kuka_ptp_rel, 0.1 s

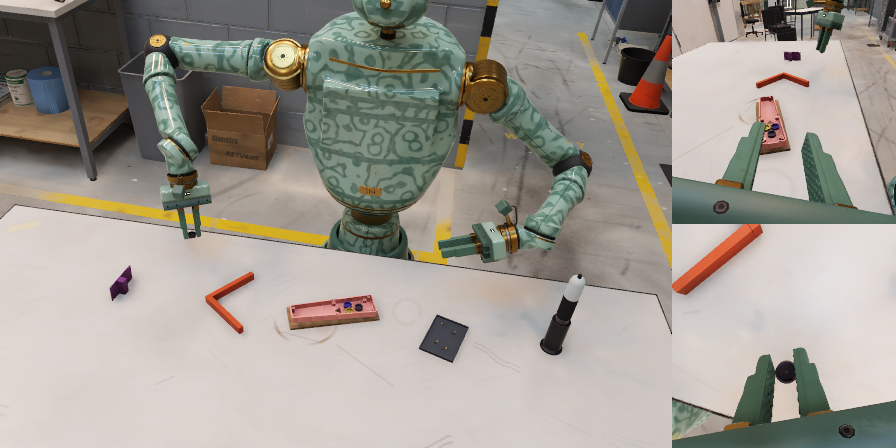R joints 53 94 -73 123 91 -57 19, 370 -410 850, 24 14 -96, 49 -87 0, 19. L joints 1 55 -10 115 142 -62 -80, 390 192 924, 20 -95 -23, -95 -14 -28, 35. Torso joints 297. Base. Camera 1409 75 1739, -79 -10 -61, -16 99 5

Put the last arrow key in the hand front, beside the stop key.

R: PTP_REL {A1 0.51, A2 -3.32, A3 1.09, A4 0.25, A5 1.37, A6 -3.52, A7 -0.72}
R: GRIP(15.1)
